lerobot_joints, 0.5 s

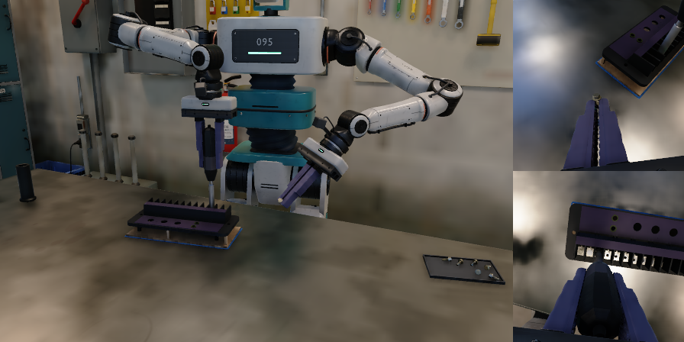R joints 99 22 -105 97 -83 78 72, 448 -63 185, 0 0 -100, 1 -100 0, 33. L joints 34 61 -61 119 -119 38 16, 447 130 100, 41 -58 -71, -64 -73 23, 4. Torso joints 395. Base. Camera 1460 332 495, -92 -25 -29, -26 97 0
{"right_j1.pos": 99.4, "right_j2.pos": 21.9, "right_j3.pos": -104.8, "right_j4.pos": 96.7, "right_j5.pos": -82.5, "right_j6.pos": 77.9, "right_j7.pos": 72.4, "right_grip.pos": 26, "left_j1.pos": 34.0, "left_j2.pos": 61.5, "left_j3.pos": -60.6, "left_j4.pos": 119.0, "left_j5.pos": -119.3, "left_j6.pos": 37.7, "left_j7.pos": 15.7, "left_grip.pos": 3, "t1.pos": 395.5, "forward.pos": 0.0, "left.pos": 0.0, "turn_left.pos": 0.0}

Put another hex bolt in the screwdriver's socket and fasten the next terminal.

{"right_j1.pos": 99.0, "right_j2.pos": 22.1, "right_j3.pos": -105.0, "right_j4.pos": 96.7, "right_j5.pos": -82.8, "right_j6.pos": 77.5, "right_j7.pos": 72.3, "right_grip.pos": 0, "left_j1.pos": 31.3, "left_j2.pos": 54.8, "left_j3.pos": -63.8, "left_j4.pos": 122.1, "left_j5.pos": -137.7, "left_j6.pos": 31.7, "left_j7.pos": 4.4, "left_grip.pos": 0, "t1.pos": 395.8, "forward.pos": 0.0, "left.pos": -0.1, "turn_left.pos": 0.0}
